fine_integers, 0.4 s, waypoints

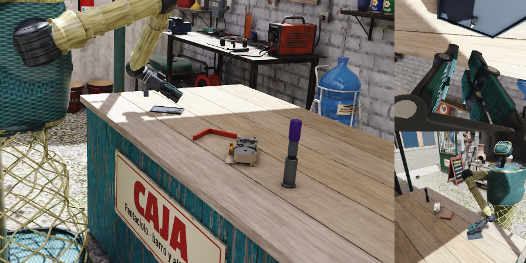R 700 222 74, 79 -33 -51, 38 92 0, 17. Base. Camera -15 -1999 643, 33 89 -30, 94 -33 6
69953,22205,7411,4089,20800,-2355,1747,0,0,0

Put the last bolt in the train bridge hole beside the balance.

70028,22466,3515,4078,20666,-2317,1747,-3,1,-1
